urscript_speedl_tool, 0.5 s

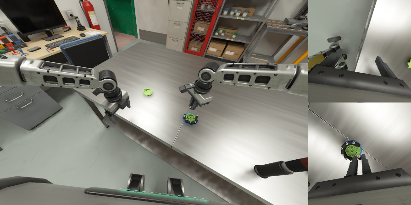R 203 430 334, -1 100 1, -35 -1 94, 13. L -167 442 297, 0 100 0, 48 0 87, 100. Base. Head 5 50. Camera 512, 0 77 64, 100 0 0

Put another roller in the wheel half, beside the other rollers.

speedl(in_tool([0.005, 0.006, 0.054, 0.00, 0.00, -0.02]), a=5) # right
rq_move(238) # right
speedl(in_tool([0.000, 0.000, 0.000, 0.00, 0.00, 0.00]), a=5) # left
rq_move(22) # left
set_base([0.000, 0.000, 0.000])
set_head([0.00, 0.00])
